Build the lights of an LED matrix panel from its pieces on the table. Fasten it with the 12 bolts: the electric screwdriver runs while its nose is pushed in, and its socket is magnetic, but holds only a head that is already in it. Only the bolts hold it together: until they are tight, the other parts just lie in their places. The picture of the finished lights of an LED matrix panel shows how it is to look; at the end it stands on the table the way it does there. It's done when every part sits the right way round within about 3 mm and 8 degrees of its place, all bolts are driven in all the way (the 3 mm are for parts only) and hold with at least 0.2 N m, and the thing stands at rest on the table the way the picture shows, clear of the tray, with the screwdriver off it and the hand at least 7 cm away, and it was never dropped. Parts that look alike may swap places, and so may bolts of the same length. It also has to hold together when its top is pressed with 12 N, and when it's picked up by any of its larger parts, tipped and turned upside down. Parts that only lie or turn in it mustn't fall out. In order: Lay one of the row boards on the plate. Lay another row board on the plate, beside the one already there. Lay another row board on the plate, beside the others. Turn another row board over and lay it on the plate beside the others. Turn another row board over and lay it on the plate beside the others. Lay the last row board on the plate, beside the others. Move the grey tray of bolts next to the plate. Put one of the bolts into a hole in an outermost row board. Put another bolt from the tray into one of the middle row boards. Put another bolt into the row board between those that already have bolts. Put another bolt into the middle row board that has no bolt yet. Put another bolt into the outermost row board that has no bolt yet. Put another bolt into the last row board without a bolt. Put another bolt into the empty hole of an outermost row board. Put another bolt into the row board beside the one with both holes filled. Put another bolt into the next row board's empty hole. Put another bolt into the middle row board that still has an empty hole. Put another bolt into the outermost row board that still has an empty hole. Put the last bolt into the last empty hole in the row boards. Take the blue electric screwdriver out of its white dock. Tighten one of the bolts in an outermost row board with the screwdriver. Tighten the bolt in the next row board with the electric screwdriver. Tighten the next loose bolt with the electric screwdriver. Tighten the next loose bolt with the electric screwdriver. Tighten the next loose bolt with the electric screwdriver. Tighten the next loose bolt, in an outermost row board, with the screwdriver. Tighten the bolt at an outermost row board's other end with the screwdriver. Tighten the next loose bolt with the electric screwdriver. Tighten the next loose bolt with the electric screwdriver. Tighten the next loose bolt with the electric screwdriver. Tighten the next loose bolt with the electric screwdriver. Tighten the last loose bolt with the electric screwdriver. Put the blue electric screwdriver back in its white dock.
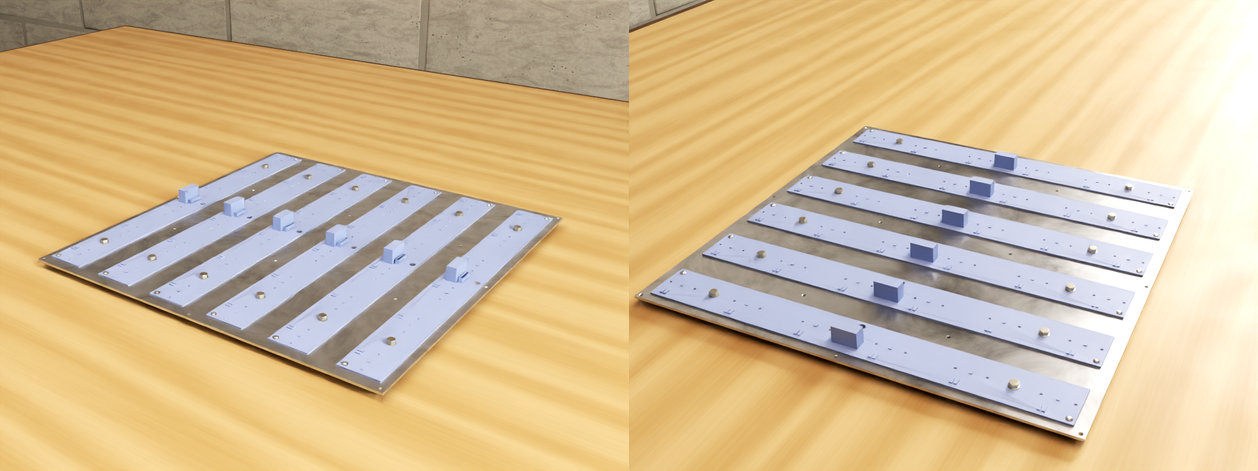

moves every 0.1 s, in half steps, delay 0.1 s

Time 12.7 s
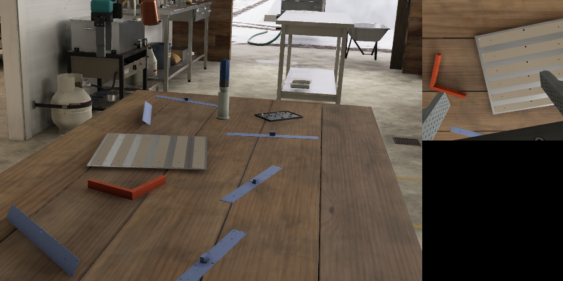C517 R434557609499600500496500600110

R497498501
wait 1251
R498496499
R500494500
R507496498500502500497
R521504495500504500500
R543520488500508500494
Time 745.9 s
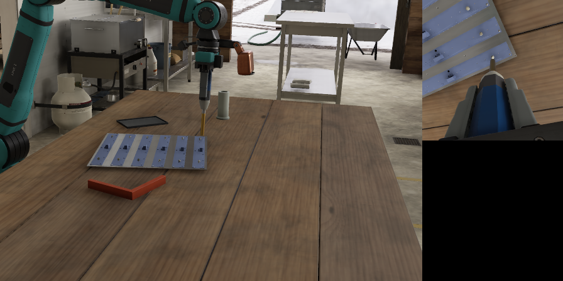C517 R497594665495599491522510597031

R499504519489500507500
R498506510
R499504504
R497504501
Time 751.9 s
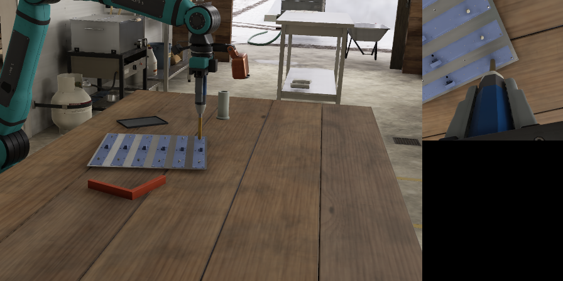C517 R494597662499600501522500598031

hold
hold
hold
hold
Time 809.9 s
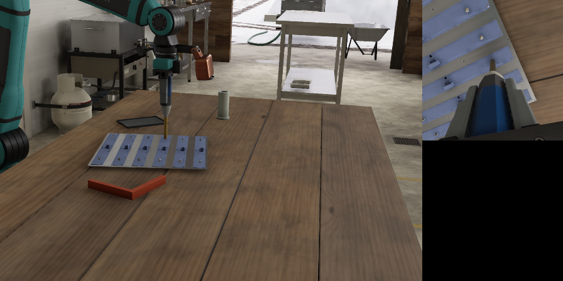C517 R468598662499600501522499598031

hold
hold
hold
hold
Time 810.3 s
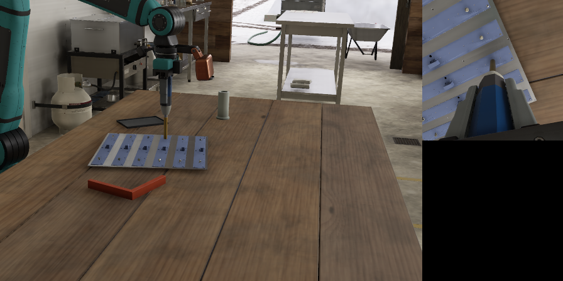C517 R468599662499600501522499598031

hold
R500506500
hold
hold
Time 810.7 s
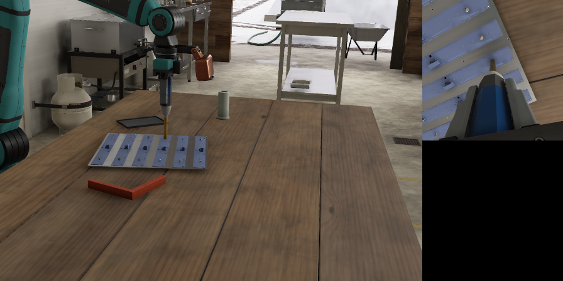C517 R469599662499600501522499598031

hold
R499506502
hold
hold
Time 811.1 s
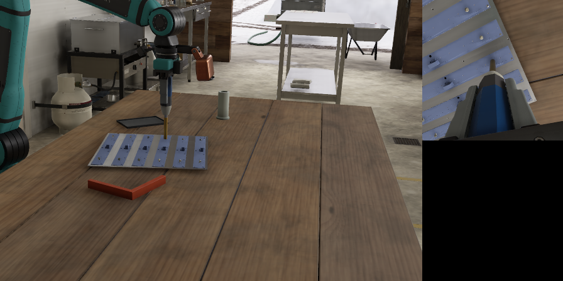C517 R469599662499600501522499598031

hold
hold
hold
hold
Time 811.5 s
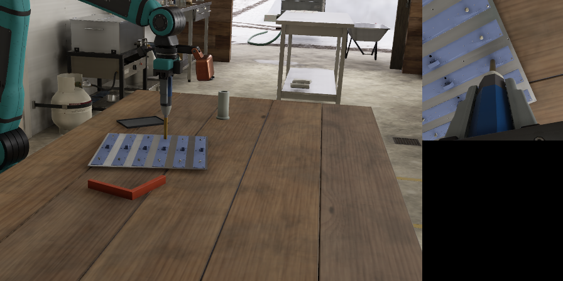C517 R469599662499600501522499598031

hold
hold
hold
hold
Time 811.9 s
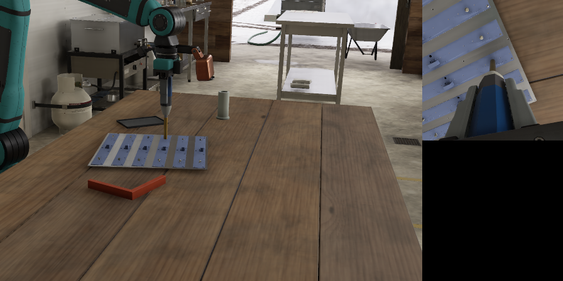C517 R469599662499600501522499598031

hold
hold
hold
hold
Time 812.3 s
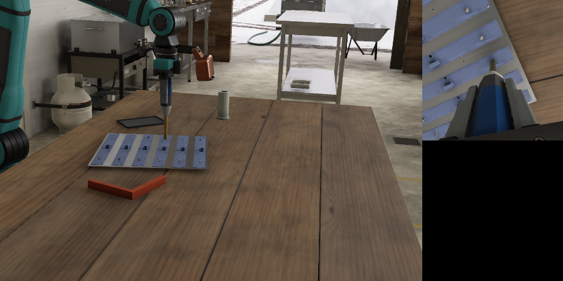C517 R469599662499600501522499598031

R499502502
R501498503
R499494502
R499492502501500498500
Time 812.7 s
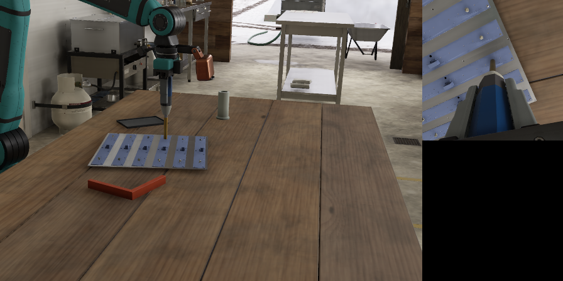C517 R469599662499600501522499598031

R498496495506500496500
R495498485513500494500
R493500474522500493500
R492502465529500491500
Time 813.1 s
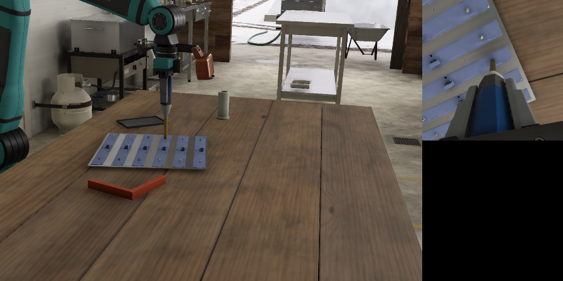C517 R469598662499600503522498598031

R491504460531500490500
R489506460531500490500
R489508462531500490500
R488508464529500491500
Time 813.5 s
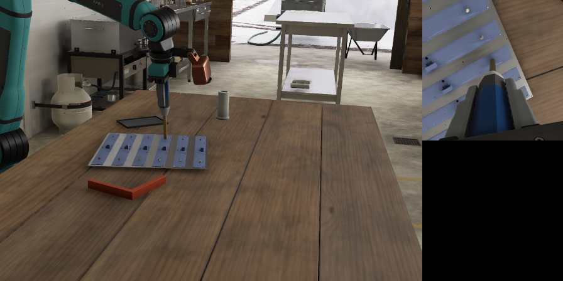C517 R468598656503598521521479595031

R490506471524500494500
R491502478517500496500
R494494487
R496486494
